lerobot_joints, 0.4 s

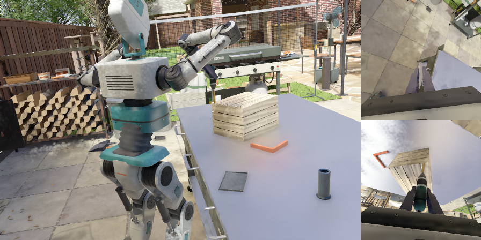R joints 132 40 -105 124 -89 100 -65, 435 -228 1103, 46 -36 -81, 61 79 0, 34. L joints 69 68 -40 117 -109 103 109, 488 373 1068, 49 10 -87, 83 -35 43, 12. Torso joints 347. Base. Camera -1069 -991 1380, 79 54 -29, 53 -84 -11
{"right_j1.pos": 131.6, "right_j2.pos": 40.0, "right_j3.pos": -104.9, "right_j4.pos": 124.3, "right_j5.pos": -88.9, "right_j6.pos": 99.8, "right_j7.pos": -65.4, "right_grip.pos": 27, "left_j1.pos": 68.5, "left_j2.pos": 67.9, "left_j3.pos": -39.7, "left_j4.pos": 117.0, "left_j5.pos": -108.8, "left_j6.pos": 102.7, "left_j7.pos": 108.6, "left_grip.pos": 9, "t1.pos": 346.8, "forward.pos": 0.0, "left.pos": 0.0, "turn_left.pos": 0.0}

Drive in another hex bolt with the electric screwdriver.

{"right_j1.pos": 131.1, "right_j2.pos": 40.4, "right_j3.pos": -105.2, "right_j4.pos": 124.5, "right_j5.pos": -89.2, "right_j6.pos": 99.1, "right_j7.pos": -65.3, "right_grip.pos": 0, "left_j1.pos": 68.6, "left_j2.pos": 67.7, "left_j3.pos": -39.8, "left_j4.pos": 116.9, "left_j5.pos": -108.9, "left_j6.pos": 102.8, "left_j7.pos": 108.6, "left_grip.pos": 9, "t1.pos": 346.5, "forward.pos": 0.0, "left.pos": 0.0, "turn_left.pos": 0.0}
